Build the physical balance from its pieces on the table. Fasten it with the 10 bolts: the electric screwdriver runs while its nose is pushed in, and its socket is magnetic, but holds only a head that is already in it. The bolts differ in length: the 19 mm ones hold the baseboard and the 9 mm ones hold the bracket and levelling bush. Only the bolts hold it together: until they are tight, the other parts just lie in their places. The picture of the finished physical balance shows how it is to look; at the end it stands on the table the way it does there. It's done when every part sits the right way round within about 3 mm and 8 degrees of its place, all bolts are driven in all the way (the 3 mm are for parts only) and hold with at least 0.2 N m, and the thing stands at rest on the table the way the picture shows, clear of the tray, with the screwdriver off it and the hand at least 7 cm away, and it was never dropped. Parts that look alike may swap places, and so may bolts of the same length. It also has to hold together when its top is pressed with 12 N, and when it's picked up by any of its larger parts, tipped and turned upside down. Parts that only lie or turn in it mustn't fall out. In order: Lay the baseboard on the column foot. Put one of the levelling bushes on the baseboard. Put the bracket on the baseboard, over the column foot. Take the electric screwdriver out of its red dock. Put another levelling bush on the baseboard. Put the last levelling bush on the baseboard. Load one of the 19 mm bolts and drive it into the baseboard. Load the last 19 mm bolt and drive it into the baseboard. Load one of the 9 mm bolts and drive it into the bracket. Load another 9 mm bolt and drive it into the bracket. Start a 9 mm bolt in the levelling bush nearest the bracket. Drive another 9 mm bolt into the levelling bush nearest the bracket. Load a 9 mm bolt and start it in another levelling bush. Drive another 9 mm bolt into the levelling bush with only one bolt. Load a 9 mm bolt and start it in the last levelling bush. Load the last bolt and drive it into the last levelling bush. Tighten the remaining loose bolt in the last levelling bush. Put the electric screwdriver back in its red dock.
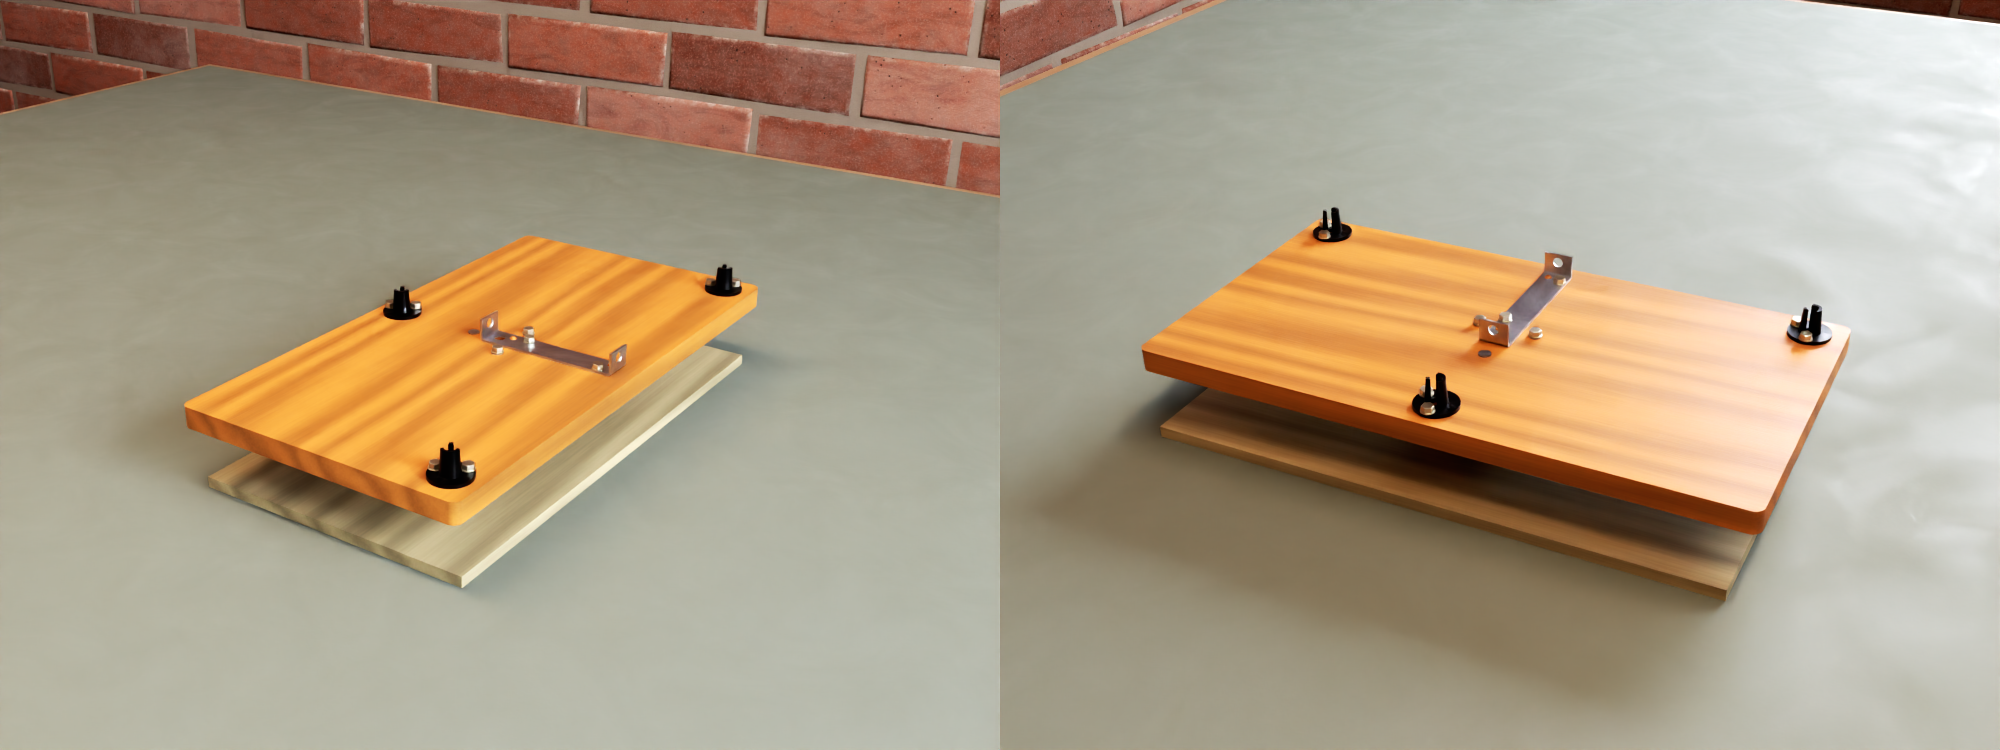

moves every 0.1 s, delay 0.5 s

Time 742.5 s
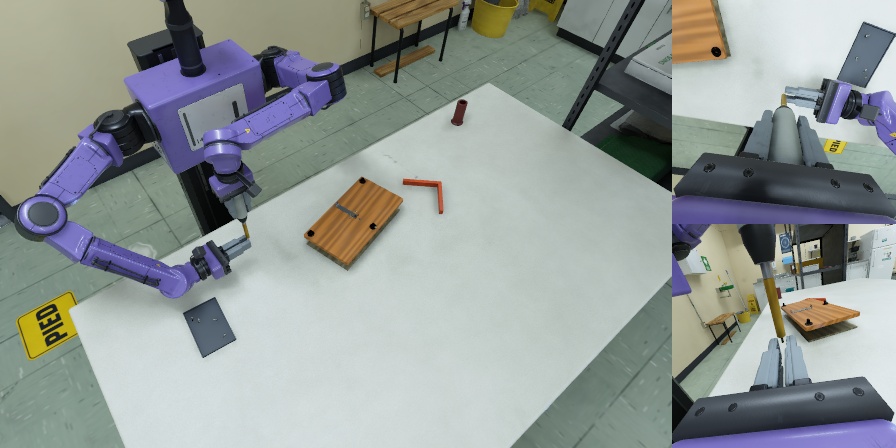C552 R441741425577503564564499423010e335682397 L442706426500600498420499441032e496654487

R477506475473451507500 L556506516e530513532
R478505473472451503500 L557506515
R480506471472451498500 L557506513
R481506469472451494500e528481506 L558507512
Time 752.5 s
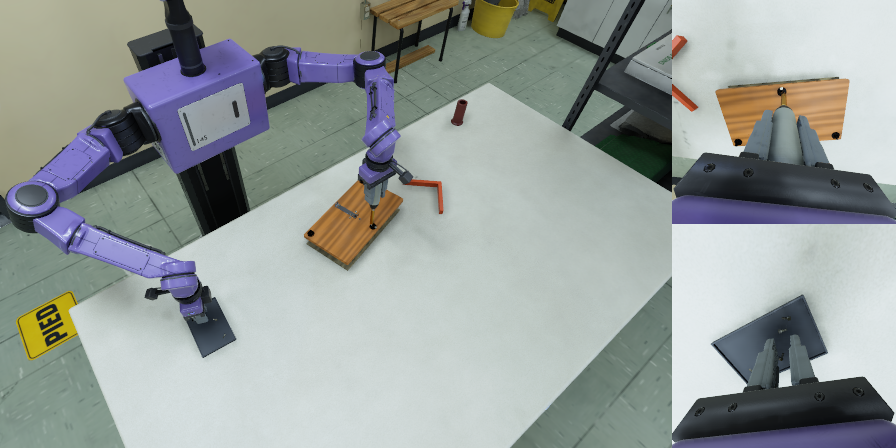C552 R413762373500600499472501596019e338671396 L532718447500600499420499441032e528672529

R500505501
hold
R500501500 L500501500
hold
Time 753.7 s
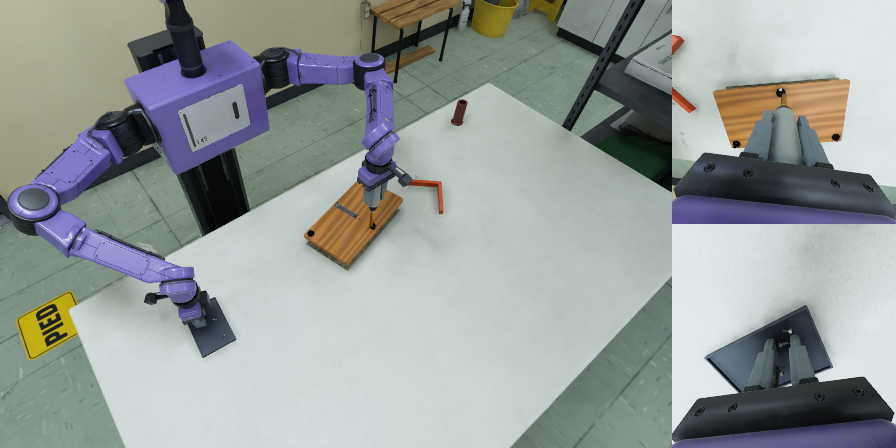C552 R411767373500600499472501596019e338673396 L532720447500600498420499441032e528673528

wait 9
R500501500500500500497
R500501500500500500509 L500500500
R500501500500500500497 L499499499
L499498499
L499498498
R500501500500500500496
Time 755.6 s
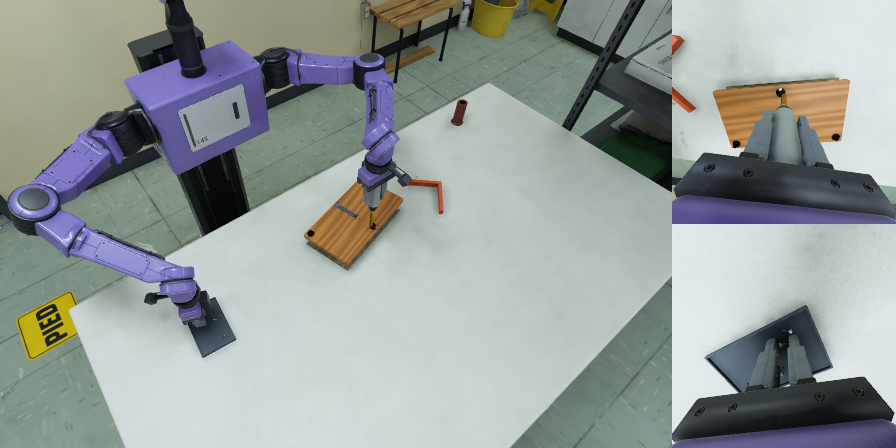C552 R411767373500600498472502596016e338673396 L531720447500600499420499441032e527673528

R500501499500500500497
hold
hold
hold
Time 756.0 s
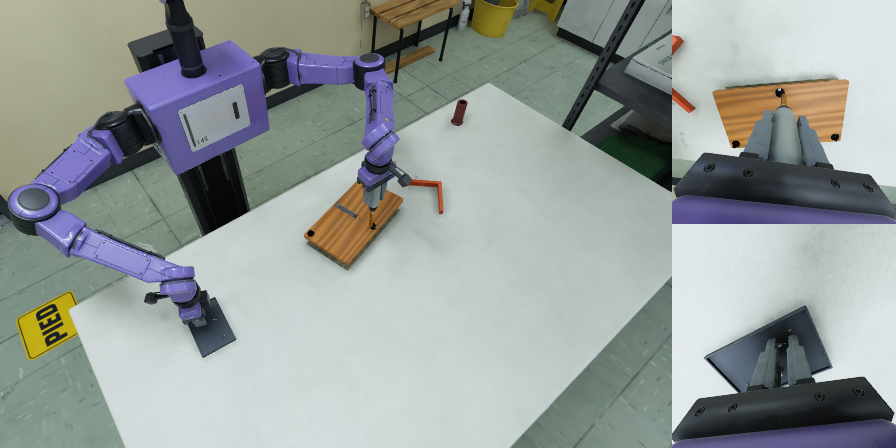C552 R411767373500600498472502596012e338673396 L531720446500600499420499441032e527673528

hold
hold
hold
hold
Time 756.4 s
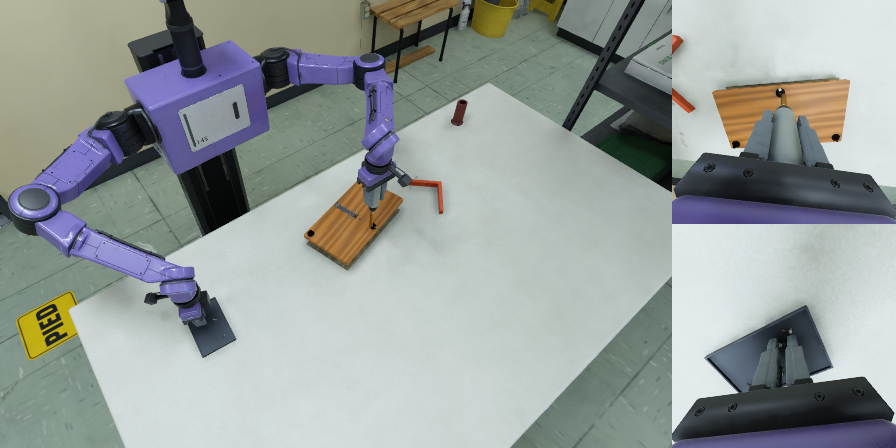C552 R411767372500600498472501596012e338673396 L531720447500600499420499441032e528673528

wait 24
R500500500
R500495500 L500499499
R500488501
R509485508
R520487518
R531493527e523495494 L501499501
R537498533
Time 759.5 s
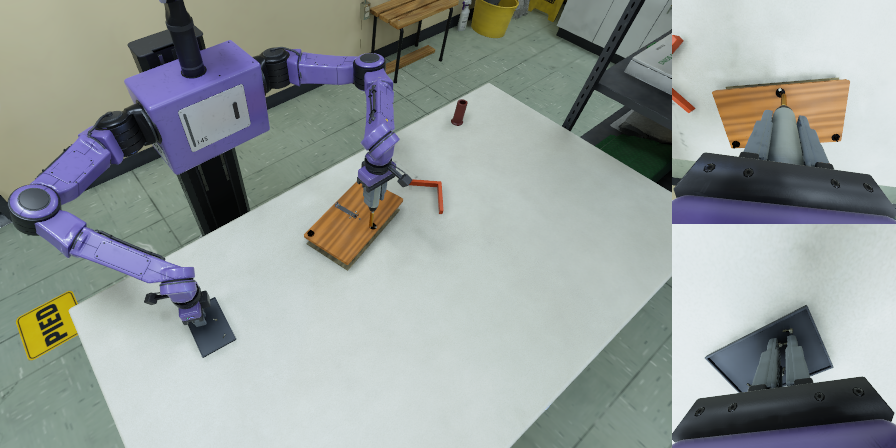C552 R411767372500600498472501596012e338673396 L531721447500600499420499441032e528673528

R539501535
R539502536e536497494 L499500500
R530507529
R520513520
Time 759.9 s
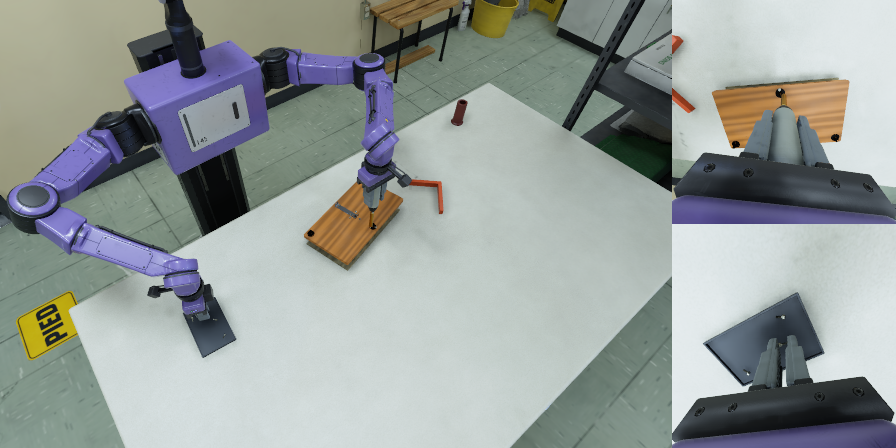C552 R415763376500600498472502596012e339671396 L531720446500600499420499441032e527673528

R510516510
R504513504
R501507501
R499503501500500499507
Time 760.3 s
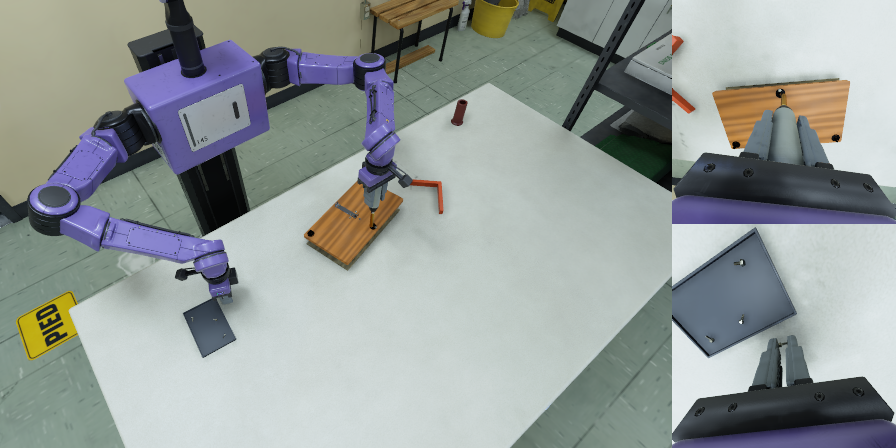C552 R429763389499600498472502596012e351670394 L532721446500600499420499441032e528673528

hold
R499502500500500500500
hold
R499501500500500500497 L500499500
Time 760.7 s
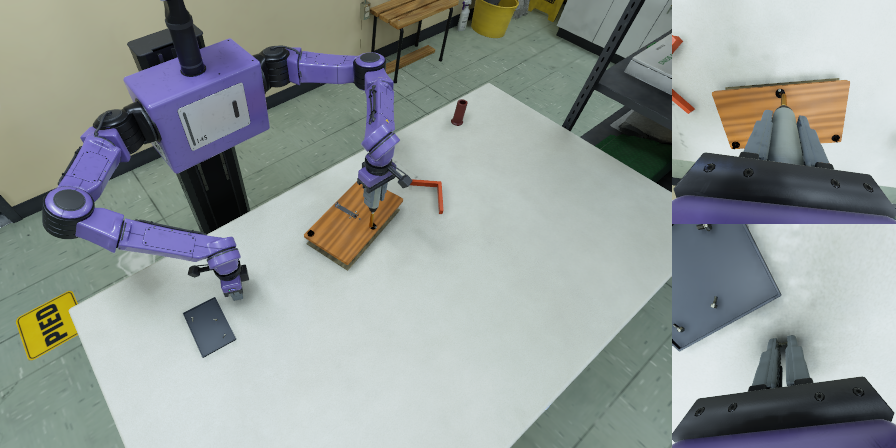C552 R433768392499600498472501596012e358671393 L532721446500600499420499441032e528672528

R499498500500499500500
R499493500500498500500
R499491500500491500497
R499492501500483500500
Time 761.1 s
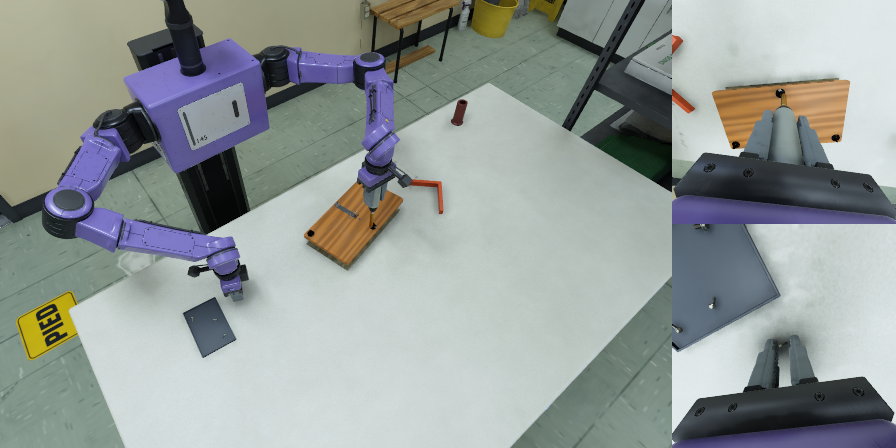C552 R433768393500600498472502596019e358671393 L532721446500600499420499441032e528672528

R499496502500473500500e495504500
R499497502500465500500
R498498502500460500500
R498497502500458500500
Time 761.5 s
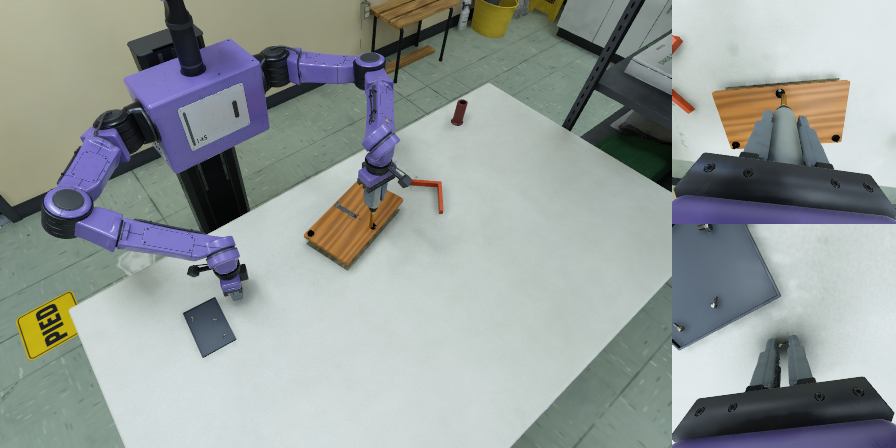C552 R433767392500600498470502595013e358671393 L532721446500600499420499441032e528672528

R497498503500457500500e494506500
R497498503500457500500
R498498503500457500500
R498498503500458500500e496505500
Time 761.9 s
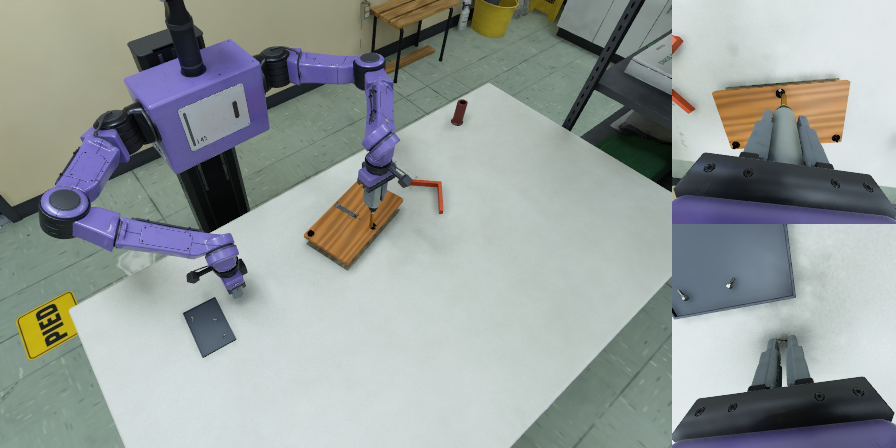C552 R433765393500600498439502579013e356672393 L532721446500600499420499441032e528673528

R498498503500460500500
R498498503500463500500
R499498502500470500500
R499499501500477500500
